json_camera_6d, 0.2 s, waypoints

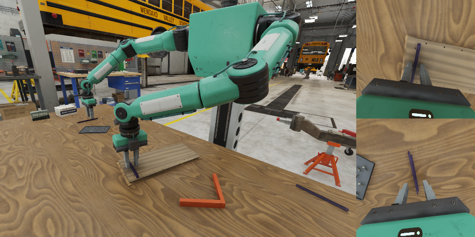R -595 -19 1080, -4 94 33, -76 -24 61, 40. L -174 169 598, -4 95 32, 83 -15 54, 22. Base. Camera 1155, 4 -94 -33
{"right": {"position": [-0.595, -0.019, 1.080], "rotation": [-0.651, 0.222, -0.725, -0.758, -0.242, 0.606], "gripper": 0.040}, "left": {"position": [-0.174, 0.169, 0.598], "rotation": [-0.562, -0.289, 0.775, 0.826, -0.148, 0.544], "gripper": 0.022}, "base": [0.000, 0.000, 0.000]}

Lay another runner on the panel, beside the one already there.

{"right": {"position": [-0.592, -0.020, 1.083], "rotation": [-0.645, 0.218, -0.733, -0.763, -0.237, 0.601], "gripper": 0.040}, "left": {"position": [-0.174, 0.160, 0.596], "rotation": [-0.561, -0.290, 0.775, 0.826, -0.148, 0.543], "gripper": 0.022}, "base": [0.000, 0.000, 0.000]}
